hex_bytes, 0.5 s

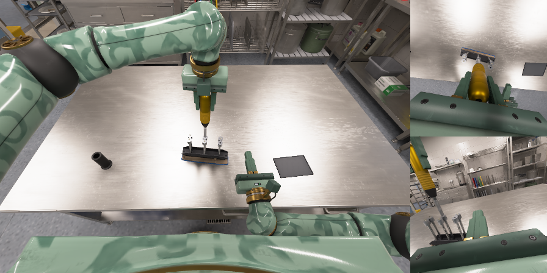R 146 487 263, -5 0 100, 100 0 5, 0. L 0 348 359, 0 100 1, 100 0 -9, 33. Base. Head 0 55. Camera 1432, 0 82 57, 100 0 0

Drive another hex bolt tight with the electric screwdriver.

800800800800800800FFF7FE80E823800800800C84800800800800800
